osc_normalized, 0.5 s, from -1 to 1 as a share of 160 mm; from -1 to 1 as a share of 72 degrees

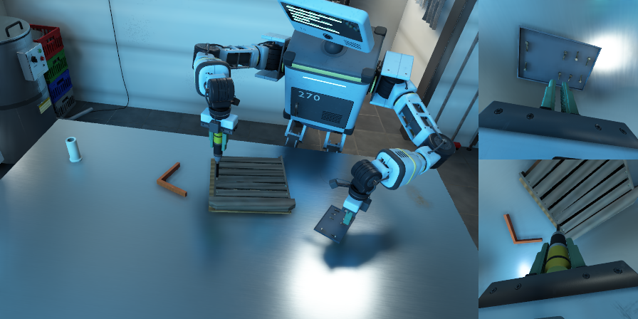R 606 -256 224, 0 0 -100, 0 100 0, 32. L 566 223 39, 0 0 -100, -97 25 0, 11. Base. Camera 1493 109 937, -74 -24 -63, -36 93 7

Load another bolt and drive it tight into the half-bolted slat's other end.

[-0.032, -0.013, -0.072, 0.000, 0.000, 0.000, 0.73, -0.002, -0.010, -0.045, 0.000, 0.000, 0.000, 0.79, 0.000, 0.000, 0.000]
